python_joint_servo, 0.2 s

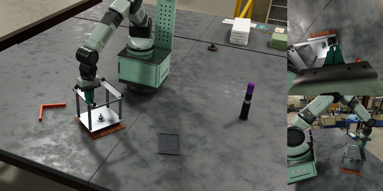R joints -14 46 -23 88 22 50 105, 547 -41 205, 0 0 -100, 85 -52 0, 6. Camera 1627 648 1026, -79 -31 -53, -39 92 4
arm.servo_j([-0.246, 0.806, -0.407, 1.539, 0.379, 0.873, 1.826])
arm.gripper.move(0.006)

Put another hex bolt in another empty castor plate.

arm.servo_j([-0.246, 0.807, -0.406, 1.539, 0.380, 0.871, 1.825])
